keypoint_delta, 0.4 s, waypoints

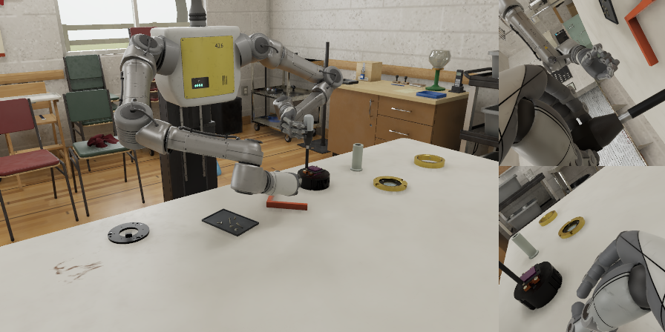R 101 487 1173, 3 43 90, 99 10 -8, 0, tips 18 39 122, 19 62 124, 7 47 81, -11 44 72. L 194 385 1374, 69 13 -71, 72 -1 70, 27, tips 15 -28 134, 26 -71 135, 7 -71 136, -11 -71 131. Base. Camera 583, -1 35 94, 100 2 0

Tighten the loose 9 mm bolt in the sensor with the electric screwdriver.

R500500500t500500500i500499500m500500500r500500500 L500500500489500489511499510t496469489i498516494m500508497r500504499 B500500500
